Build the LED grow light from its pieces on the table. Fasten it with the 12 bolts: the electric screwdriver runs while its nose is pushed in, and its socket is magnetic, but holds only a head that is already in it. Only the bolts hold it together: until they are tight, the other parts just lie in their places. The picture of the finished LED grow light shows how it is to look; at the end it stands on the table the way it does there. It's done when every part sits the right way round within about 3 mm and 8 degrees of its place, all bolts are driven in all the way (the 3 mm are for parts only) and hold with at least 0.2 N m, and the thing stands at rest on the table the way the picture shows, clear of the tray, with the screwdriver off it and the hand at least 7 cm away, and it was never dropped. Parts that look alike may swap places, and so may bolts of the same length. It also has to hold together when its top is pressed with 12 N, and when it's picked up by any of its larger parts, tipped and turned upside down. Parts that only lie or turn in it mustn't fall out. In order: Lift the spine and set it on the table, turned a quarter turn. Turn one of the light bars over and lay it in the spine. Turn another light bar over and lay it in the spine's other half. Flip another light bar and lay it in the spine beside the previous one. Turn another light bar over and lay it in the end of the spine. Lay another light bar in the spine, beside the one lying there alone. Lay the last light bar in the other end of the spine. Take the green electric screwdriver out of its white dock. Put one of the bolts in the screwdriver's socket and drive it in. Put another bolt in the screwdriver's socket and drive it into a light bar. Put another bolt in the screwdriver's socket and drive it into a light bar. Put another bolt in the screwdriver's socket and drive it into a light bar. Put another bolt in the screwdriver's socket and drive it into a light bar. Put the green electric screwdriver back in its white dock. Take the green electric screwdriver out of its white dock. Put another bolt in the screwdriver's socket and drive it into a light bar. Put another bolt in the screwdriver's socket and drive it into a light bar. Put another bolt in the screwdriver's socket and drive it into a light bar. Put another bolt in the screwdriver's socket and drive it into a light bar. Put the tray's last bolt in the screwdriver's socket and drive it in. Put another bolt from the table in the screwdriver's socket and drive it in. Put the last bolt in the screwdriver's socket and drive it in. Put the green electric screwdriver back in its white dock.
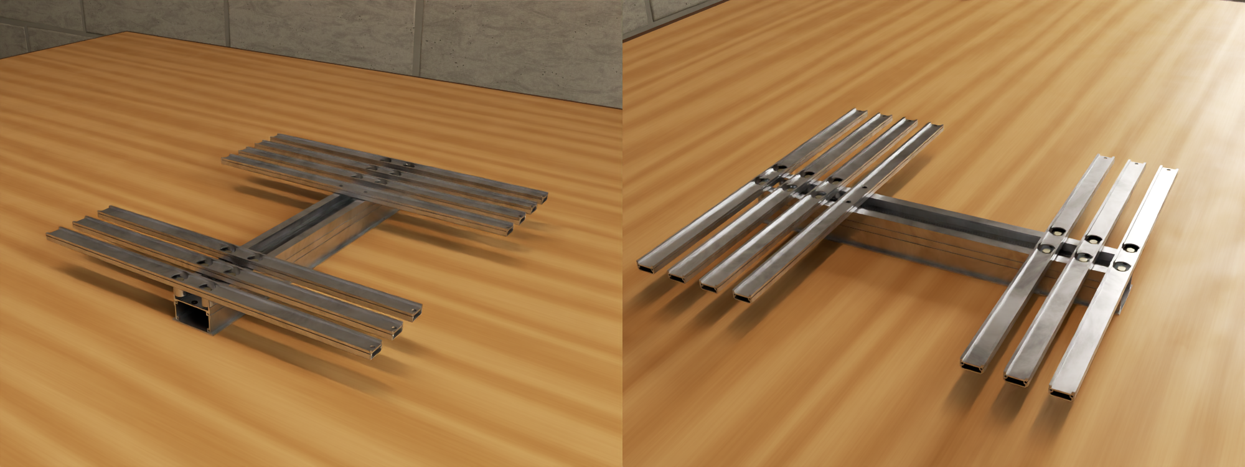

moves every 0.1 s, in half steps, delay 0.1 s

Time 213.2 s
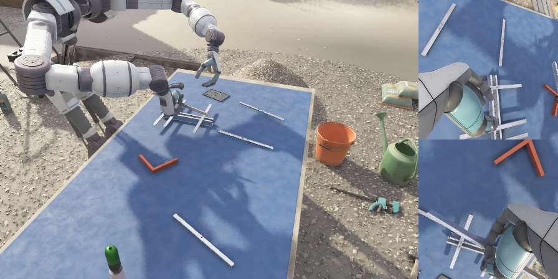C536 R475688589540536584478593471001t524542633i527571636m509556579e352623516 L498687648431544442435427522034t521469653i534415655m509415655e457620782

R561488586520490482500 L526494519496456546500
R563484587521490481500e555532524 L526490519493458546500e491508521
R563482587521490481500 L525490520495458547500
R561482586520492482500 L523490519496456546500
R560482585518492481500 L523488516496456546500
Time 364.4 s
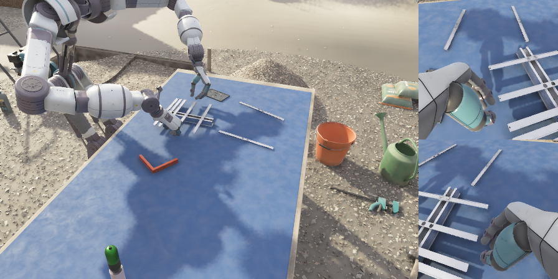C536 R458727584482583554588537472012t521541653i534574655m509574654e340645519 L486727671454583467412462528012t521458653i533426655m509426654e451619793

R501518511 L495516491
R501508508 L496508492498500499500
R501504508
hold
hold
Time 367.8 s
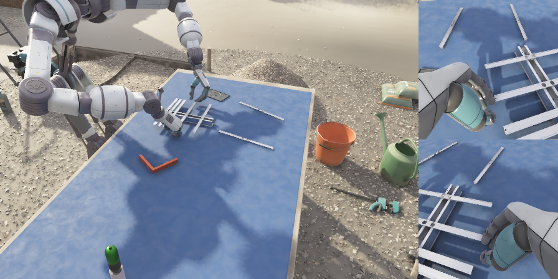C536 R458729586482583554588537472012t521542653i534574654m509574654e341647520 L485729669455583467412463528012t521458653i534426654m509426654e452621791

R500494503i500501501 L498494499
R500490503 L500490497
R500486503 L497486497
R497484503 L497484497
R488486505 L487486503i500499501
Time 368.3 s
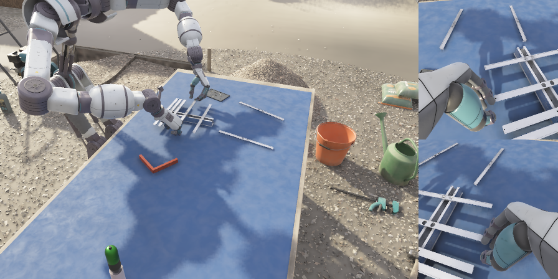C536 R458726587482583553588537472012t521542653i533574655m509574654e341646519 L484726669455583467412463528012t521458653i534426654m509426654e451620792

R476490511i501500500 L475488505
R460494517 L459494513
R451496519 L449496515
R445498520i501501500 L443498516e483500527
R442500520 L440500516i501499500
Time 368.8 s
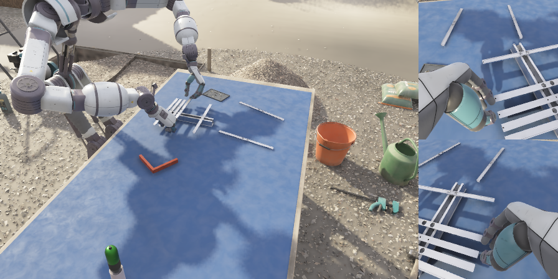C536 R447725590483583553588537471012t521542653i534574655m509574654e334644517 L473725673455583467411463528012t521458653i533426655m509426654e447620798

R442500520 L443502516
R445500520e465482492 L443500516
R445500520 L443500516
R445500520 L442498517
R444502521i500502500 L442502517e480504525
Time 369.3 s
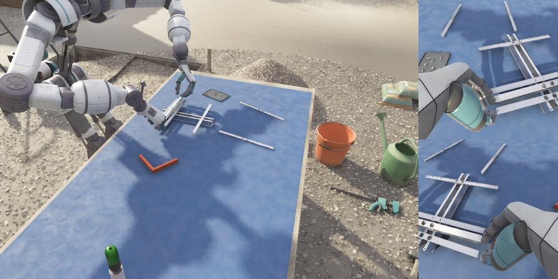C536 R434725594483583553588537472012t521542653i534574654m509574654e324640515 L461725677455583467411463528012t521458653i534426655m509426654e442621805

R446500518 L443500516
R453502516 L453504513
R464508512i500501501 L464508509
R478514508 L479514506
R492516504 L492516504
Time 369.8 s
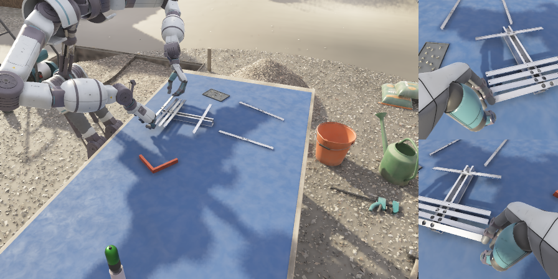C536 R424726598483583553588537472013t521542653i534575655m509574654e317639514 L450726680455583467411463528012t521458653i534426655m509426654e438623810

R497516500 L499516502
R501514498 L502514501
R501510498i500499500 L500510500
R500506500 L499506502
Li500500499
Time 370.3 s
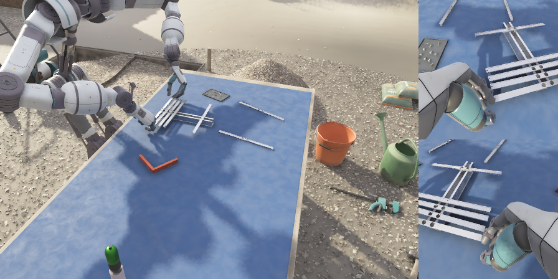C536 R424729598482583554588537472012t521542653i534574655m509574654e318640515 L450729680455583467412463528012t521458653i534425655m509426654e438625809

hold
Li500501500
hold
hold
Ri500500499
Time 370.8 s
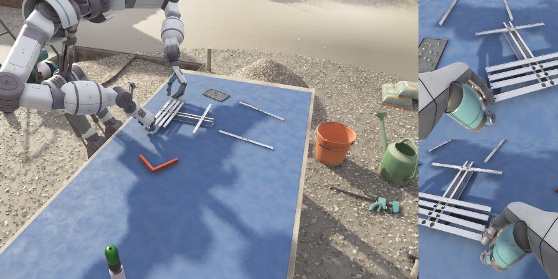C536 R424729598482583554588537472012t521542653i534574655m509574654e318640515 L450729680455583467412463528012t521458653i534426655m509426654e438625810

Li499500500
hold
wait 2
Li501500500
hold
hold
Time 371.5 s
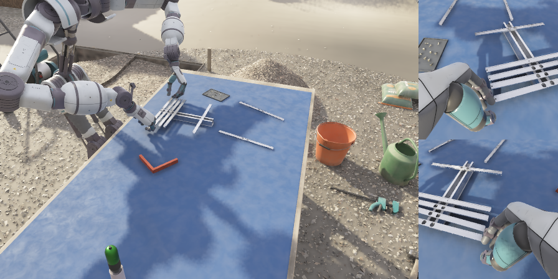C536 R424729598482583553588537472012t521542653i534574654m509574654e318640515 L450729680455583467412463528012t521458653i534426654m509426654e438625810

Ri500500501
hold
R500500500 Li500499500
hold
hold
hold
Ri500501500
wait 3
Li499499501
hold
Ri501501500
hold
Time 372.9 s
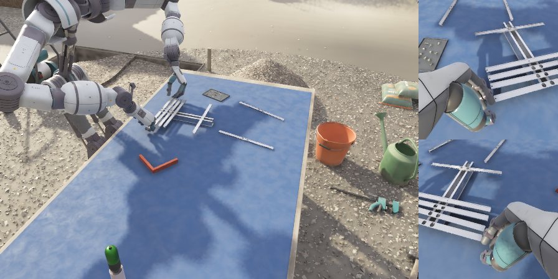C536 R424729598482583554588537472012t521542653i534574655m509574654e318640515 L450729680455583467412463528012t521458653i533425655m509426654e438625810

Li501500500
hold
Li501501499
hold
hold
Li500499500
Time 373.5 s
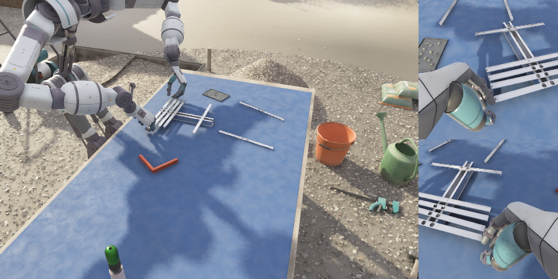C536 R424729598482583553588537472012t521542653i534575655m509574654e318640515 L450729680455583467412463528012t521458653i534426654m509426654e438625810

Ri499500500
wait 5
Li500499501
hold
hold
Ri501500500
hold
Li500501500
hold
hold
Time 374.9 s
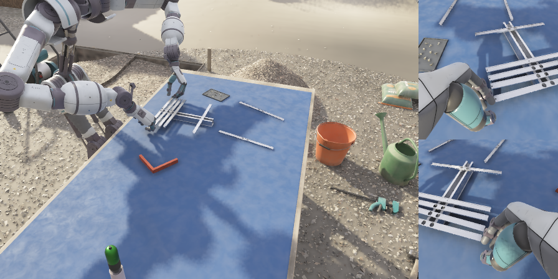C536 R424729598482583553588537472012t521542653i534574654m509574654e318640515 L450729680455583467412463528012t521458653i533426655m509426654e438625810

R500500500
hold
Li501499499
hold
Ri499500500
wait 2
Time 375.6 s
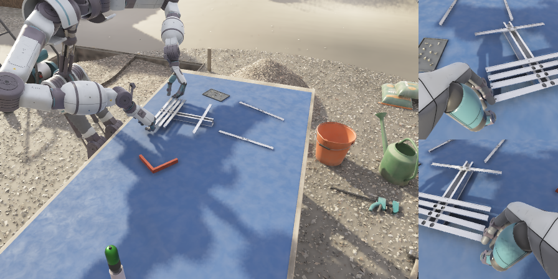C536 R424729598482583554588537472012t521542653i533574654m509574654e317640515 L450729680455583467412463528012t521458653i534426654m509426654e438625810

Li499500501
hold
Ri501500500
hold
hold
L501500498
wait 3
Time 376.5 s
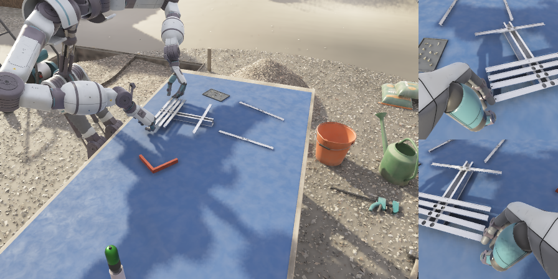C536 R424729597482583554588537472012t521542653i533575654m509574654e317640515 L450729680455583467412463528012t521458653i534426654m509426654e438625809

R500500500i499501500
Li501500499
hold
hold
Ri501499500 Li500500501
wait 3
Li499499500
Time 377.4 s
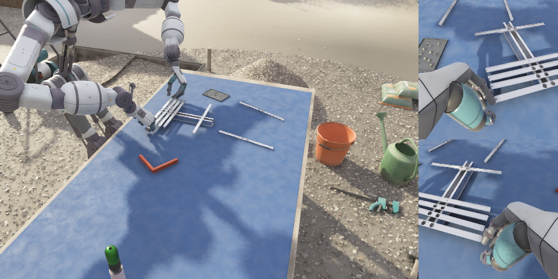C536 R424729597482583553588537472012t521542653i534573654m509574654e317640515 L450729680455583467412463528012t521458653i534426655m509426654e438625809

Ri500501501
hold
hold
Ri500501500 Li501499500
hold
hold
hold
hold
Ri500501500
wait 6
Li501500500
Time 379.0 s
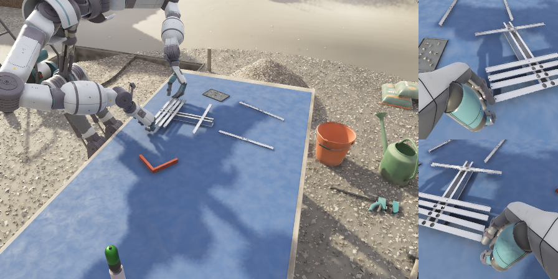C536 R424729597482583554588537472012t521542653i534574655m509574654e317640515 L450729680455583467412463528012t521458653i533426654m509426654e438625809

hold
hold
Li499500500
hold
Ri501500500
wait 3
Li501500500
hold
hold
Li500499501
Ri499500500
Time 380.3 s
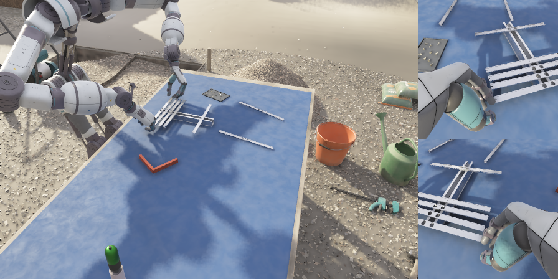C536 R424729597482583553588537472012t521542653i534574654m509574654e317640515 L450729680455583467412463528012t521458653i534426654m509426654e438625809

hold
hold
hold
Li500499500
hold
Ri501501501
Li500499500
hold
Ri500501500
Li501499500
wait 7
R500500500
Ri501501500 L502500501
R500500497 Li499500500
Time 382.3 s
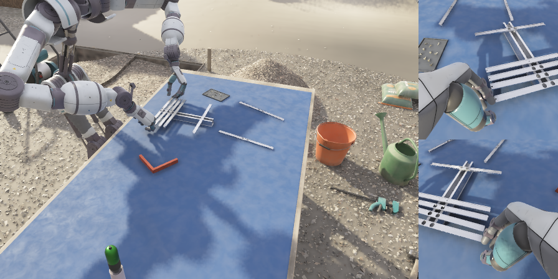C536 R424729597482583553588537472012t521542653i534574655m509574654e317640515 L450729680455583467412463528012t521458653i534425655m509426654e438625809

L502500504
R499500494 L501500506
R498498493i499499500 L504500508
R496496489 L504496511
R496490486 L504490514e494486511
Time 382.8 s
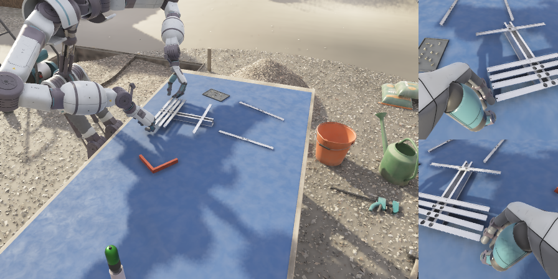C536 R423729596482583554588537472012t521542653i534574655m509574654e316639514 L451729682455583467412463528012t521458653i533425655m509426654e437624811

R494474485 L504474514
R496454486 L503456513
R496438489 L503438513
R496434489e486462491 L504432511e482464522
R496438492 L504438511
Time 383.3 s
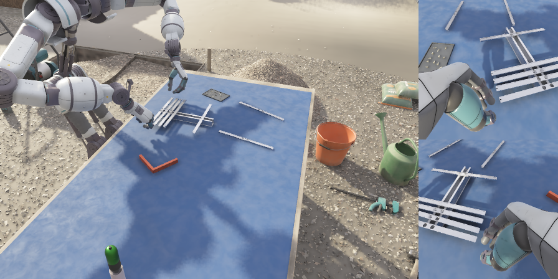C536 R422719593482583553588537472012t521542653i533574655m509574654e312632513 L451719685455583467411463528012t521458653i533425655m509426654e433618816

R499448492 L502450507
R498472496 L500474503
hold
L500500500
hold
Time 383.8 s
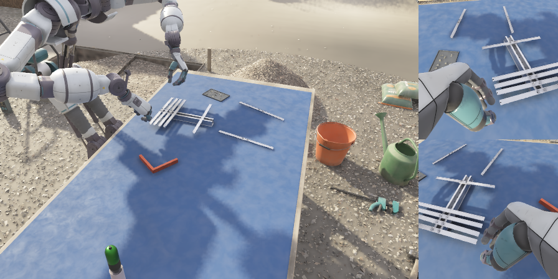C536 R422711592482583553589537472012t521542653i533574655m509574654e311629512 L452711686455583467412463528012t521458653i533425655m509426654e431615818

hold
L500500500
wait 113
B501499500
B503496500
B507491500
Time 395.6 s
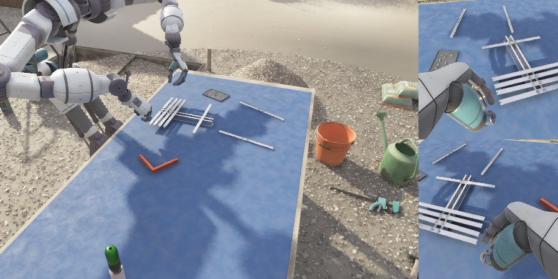C536 R422711592482583553588537472012t521542653i533574655m509574654e311629511 L452711686455583467412463528012t521458653i533425655m509426654e432615817

B511485501
B515479501
B519473501
B523469500
B525466501
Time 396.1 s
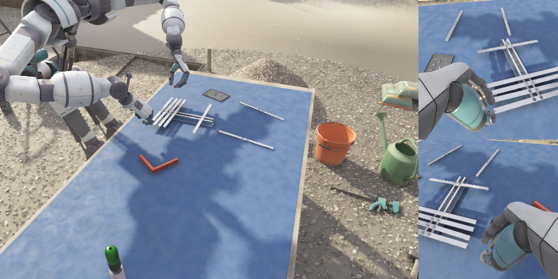C536 R426711579482583553589537472012t521542653i533574655m509574654e316629499 L456710673455583467411463528012t521458653i533425655m509426654e435615805

R501500498 B527464501
B528462501
B529461501
B528461501
B528462501
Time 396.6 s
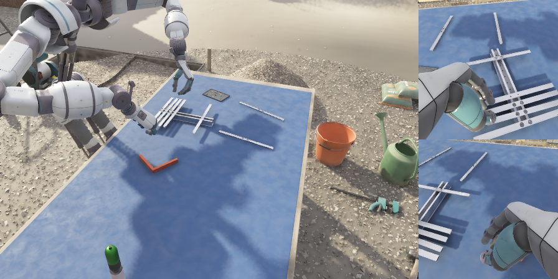C536 R434710559482583553589537472012t521542653i533574655m509574654e324629476 L463711653455583467411463528012t521458653i533425655m509426654e443615783

B526464501
B525467501
B522471501
B519475501
B515480501
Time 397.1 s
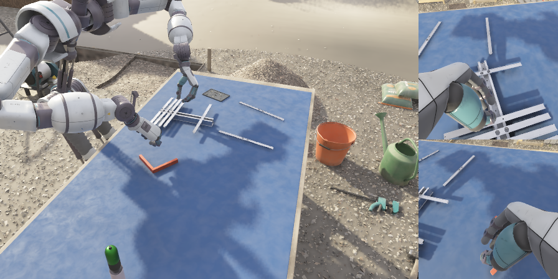C536 R441711537482582553589537473012t521542653i533574655m509574654e331629457 L471711632455583467411463527012t521458653i533425655m509426654e449615764

B511485500
B506491500
hold
hold
hold
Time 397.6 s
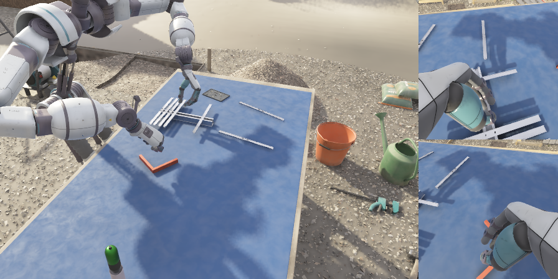C536 R443711533482582553589537473012t521542653i533574655m509574654e333629452 L472711627455583467411463527012t521458653i533425655m509426654e450615759

hold
hold
hold
hold
hold
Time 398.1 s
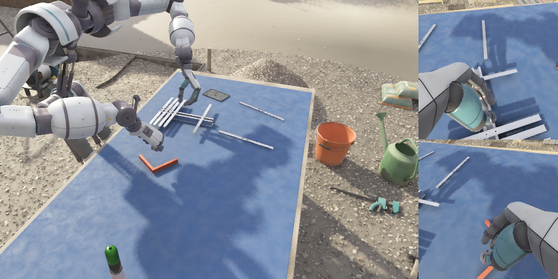C536 R443711533482583553589537473012t521542653i533574655m509574654e333629452 L472711627455583467411463527012t521458653i533425655m509426654e450615759

hold
hold
hold
hold
hold
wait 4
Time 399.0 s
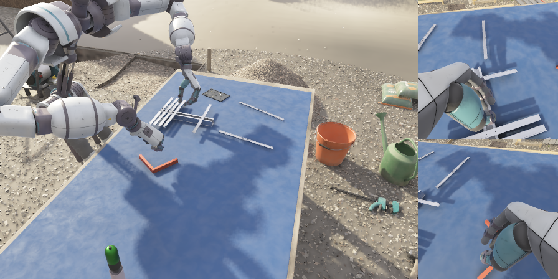C536 R443710533482583553589537473012t521542653i533574655m509574654e333629452 L472711627455583466411463527012t521458653i533425655m509426654e450615759

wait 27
Lt500502500i501497501m500501500
Lt499513503i499484504m499509493
Lt499532503i498465503m498521471
Lt500546499i490456498m499520451
Lt501540496i491464495m500507454
Lt501525496i493480495m501500473
